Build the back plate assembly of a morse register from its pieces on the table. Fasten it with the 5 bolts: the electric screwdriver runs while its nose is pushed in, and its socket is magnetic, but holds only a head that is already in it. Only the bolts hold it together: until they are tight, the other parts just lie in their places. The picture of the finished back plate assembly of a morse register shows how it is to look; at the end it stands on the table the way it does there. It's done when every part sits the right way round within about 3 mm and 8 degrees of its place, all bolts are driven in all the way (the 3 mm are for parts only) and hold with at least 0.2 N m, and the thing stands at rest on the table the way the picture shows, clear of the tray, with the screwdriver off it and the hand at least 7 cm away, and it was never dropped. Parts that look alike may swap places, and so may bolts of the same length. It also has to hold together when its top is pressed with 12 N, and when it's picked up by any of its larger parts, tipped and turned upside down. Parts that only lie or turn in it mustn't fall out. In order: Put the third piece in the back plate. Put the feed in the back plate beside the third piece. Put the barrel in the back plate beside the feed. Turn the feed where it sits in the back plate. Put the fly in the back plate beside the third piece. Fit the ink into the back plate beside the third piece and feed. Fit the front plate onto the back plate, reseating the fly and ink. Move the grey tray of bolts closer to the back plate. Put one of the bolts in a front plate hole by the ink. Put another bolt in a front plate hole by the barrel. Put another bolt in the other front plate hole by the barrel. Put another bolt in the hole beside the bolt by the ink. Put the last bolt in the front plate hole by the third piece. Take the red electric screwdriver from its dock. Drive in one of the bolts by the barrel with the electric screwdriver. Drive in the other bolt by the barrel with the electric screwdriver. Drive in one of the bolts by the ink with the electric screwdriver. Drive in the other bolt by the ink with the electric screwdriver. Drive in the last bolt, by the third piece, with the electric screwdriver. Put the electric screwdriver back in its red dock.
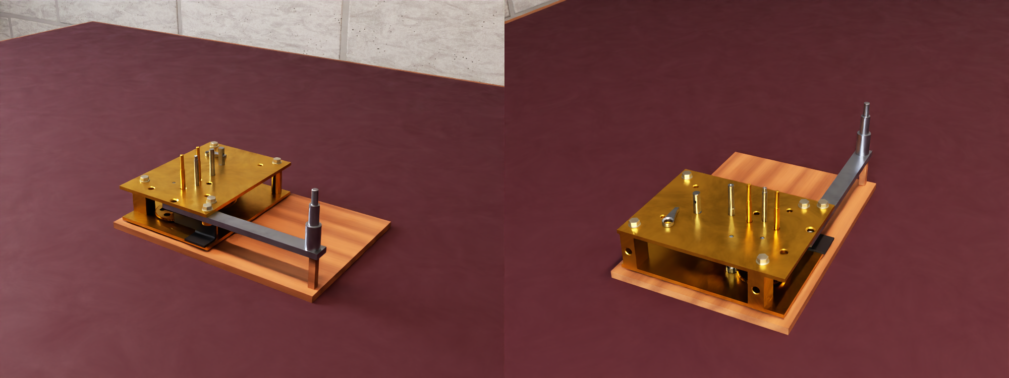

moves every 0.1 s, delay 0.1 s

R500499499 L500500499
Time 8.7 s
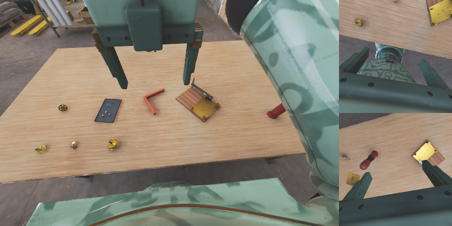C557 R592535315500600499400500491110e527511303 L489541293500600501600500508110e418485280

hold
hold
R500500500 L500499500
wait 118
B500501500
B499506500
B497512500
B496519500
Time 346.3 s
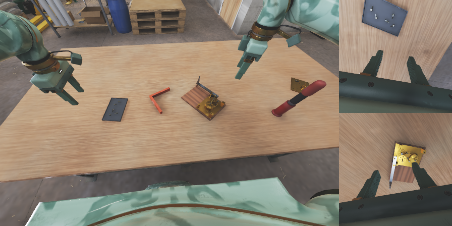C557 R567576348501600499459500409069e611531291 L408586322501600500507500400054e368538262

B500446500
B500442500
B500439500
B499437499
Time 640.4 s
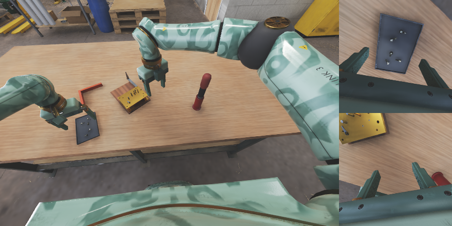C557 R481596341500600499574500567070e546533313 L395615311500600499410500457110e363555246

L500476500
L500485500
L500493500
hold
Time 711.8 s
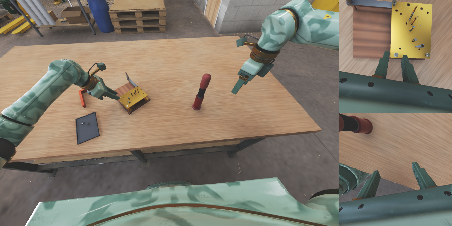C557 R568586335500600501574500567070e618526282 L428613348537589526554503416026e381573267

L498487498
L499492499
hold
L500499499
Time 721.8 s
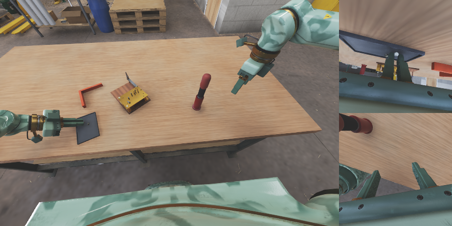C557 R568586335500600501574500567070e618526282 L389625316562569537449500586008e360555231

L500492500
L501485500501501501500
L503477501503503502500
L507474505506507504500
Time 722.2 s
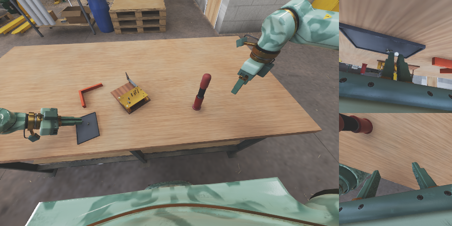C557 R568586335500600501574500567070e618526282 L389621316562569537450498587008e360553230

L513477510510514509500
L519484516516521514500
L525491522520526517500
L529495524523530519500
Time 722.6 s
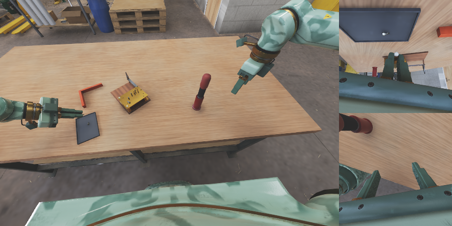C557 R568586335500600501574500567070e618526282 L396613321560572535474476593008e359552231

L530496525523532520500
L529496524523533520500
L529496524522533520500
L529497524522534520500
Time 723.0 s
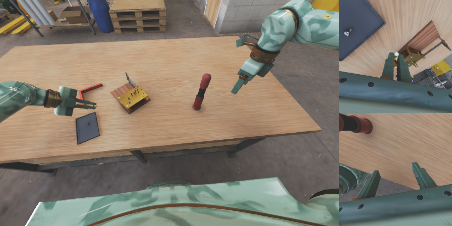C557 R568586335500600501574500567070e618526282 L408611332555577533529446579008e364561242

L529497525521534519500
L530497525520535519500
L530497525519536519500
L530497525519536518500
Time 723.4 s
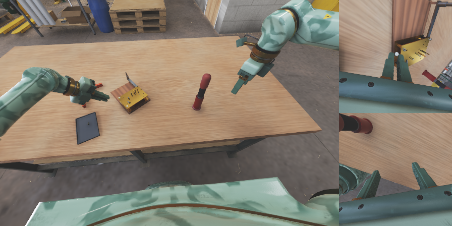C557 R568586335500600501574499567070e618526282 L421610343549582531575443533008e371568255

L529497524518536518500
L528497524518537518500
L528497524517538517500
L528498524516537516500
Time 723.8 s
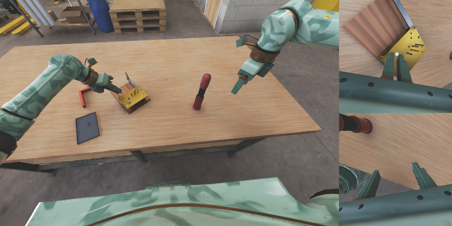C557 R568586335500600501574499567070e618526282 L433610354543586528589465472008e382571270

L528498524515537516500
L525501521513533515500
L520505516510527512500
L513509511507518508500
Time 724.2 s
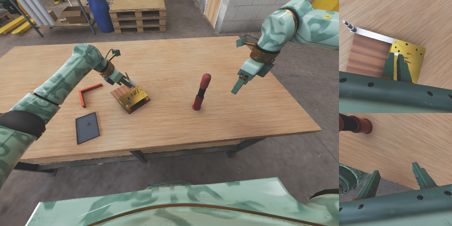C557 R567586335500600501574500567070e618526282 L444610363537590525567493426008e396570283

L507511506504510504500
L503510501502504501500
L501507499
L499503500
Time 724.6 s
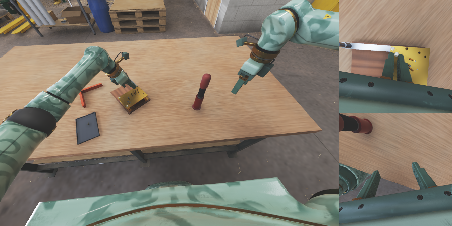C557 R568586335500600501574500567070e618526282 L447614366536590524556500417008e401571286

hold
hold
hold
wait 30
L500502499502502500500
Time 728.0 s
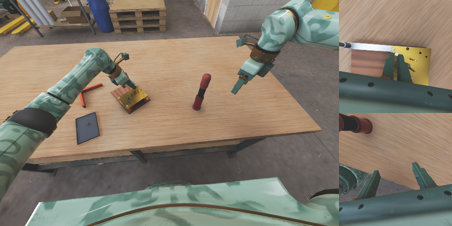C557 R568586335500600501574500567070e618526282 L447615366536590524557500418008e401571285

L500504499503505500500
L499504499503504500500
hold
hold
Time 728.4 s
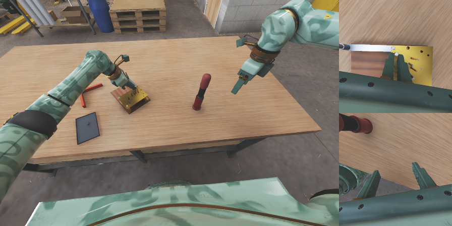C557 R568586335500600501574500567070e618526282 L447616366537589526553503415008e401573284

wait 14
L500500499
L500502499
hold
hold
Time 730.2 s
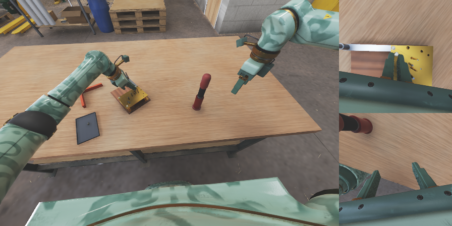C557 R568586335500600501574500567070e618526282 L447617365537589526553503415008e401573284

hold
hold
hold
hold
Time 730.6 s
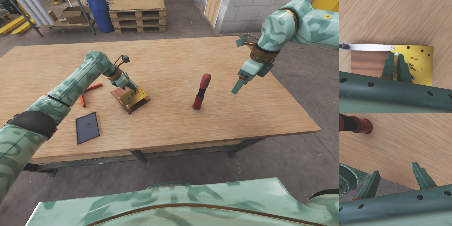C557 R568586335500600501574500567070e618526282 L447617365537589526553503415008e401573284

hold
hold
hold
hold
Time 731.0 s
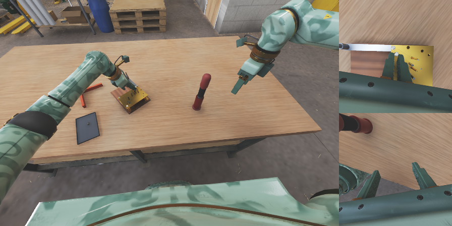C557 R568586335500600501574500567070e618526282 L447617365537589526553503415008e401573284

hold
hold
hold
hold
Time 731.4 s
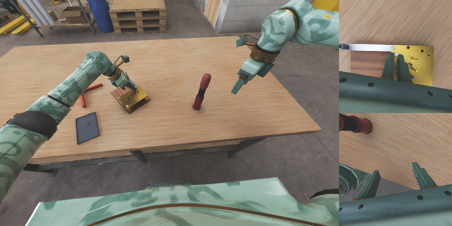C557 R568586335500600501574500567070e618526282 L447617365537589526553503415008e401573284

hold
L501500500
hold
L500501500
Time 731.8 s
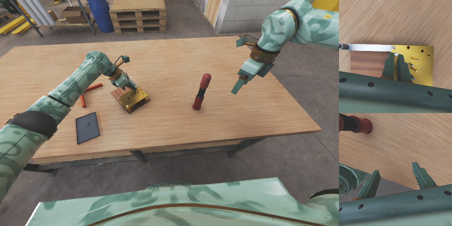C557 R568586335500600501574500567070e618526282 L447617366537589526553503415008e401573284

hold
hold
hold
hold
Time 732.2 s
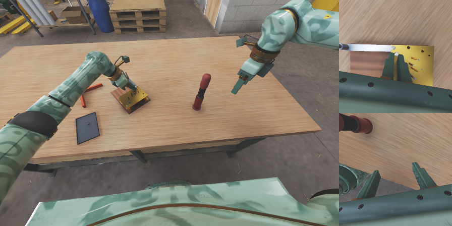C557 R568586335500600501574500567070e618526282 L447617366537589526553503415008e401573284

hold
hold
hold
hold
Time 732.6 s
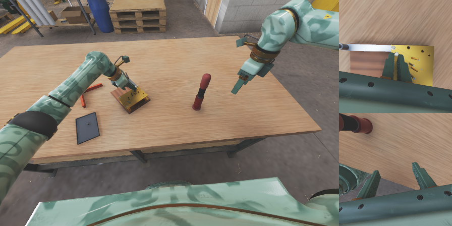C557 R568586335500600501574500567070e618526282 L447617366537589526553503415008e401573284

hold
hold
hold
hold
